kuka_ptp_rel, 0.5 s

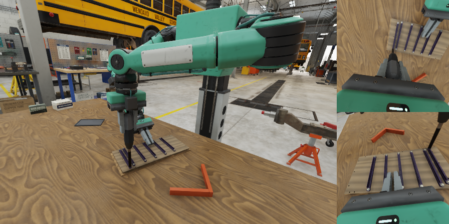R joints 50 43 -99 102 -98 10 -36, 459 -39 790, 18 81 -56, 98 -21 0, 7. L joints 77 17 -93 83 -102 82 -39, 615 20 935, 1 0 -100, -96 28 -1, 30. Torso joints 724. Base. Camera 887 406 1155, -74 -59 -33, -64 77 4

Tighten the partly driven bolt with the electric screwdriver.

R: PTP_REL {A1 0.08, A2 -0.04, A3 -0.05, A4 -0.07, A5 0.34, A6 0.01, A7 -0.25}
R: GRIP(8.6)
L: PTP_REL {A1 -0.46, A2 -0.30, A3 -0.22, A4 -0.61, A5 -0.31, A6 -0.44, A7 -0.21}
L: GRIP(19.8)
